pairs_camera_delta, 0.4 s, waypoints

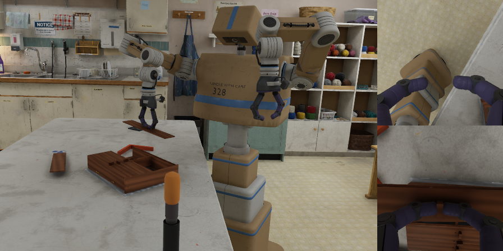R -175 15 1440, -3 97 23, 68 19 -71, 2, tips 0 -10 130, 0 9 130. L 263 -18 1110, 2 98 22, -87 12 -47, 32, tips 0 25 131, 0 -24 131. Base. Camera 506, 3 -97 -23

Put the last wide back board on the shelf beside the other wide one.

R: position x=+0 y=+0 z=+0 rotation rx=+0.0 ry=+0.0 rz=-0.1 grip=-2 thumb thumb_x=+0 thumb_y=+16 thumb_z=-11 index index_x=+0 index_y=-25 index_z=-19 | L: position x=+0 y=+0 z=+0 rotation rx=-0.1 ry=+0.0 rz=+0.1 grip=+1 thumb thumb_x=+0 thumb_y=+0 thumb_z=+0 index index_x=+0 index_y=+0 index_z=+0 | base forward=+53 left=+35 turn_left=-0.2
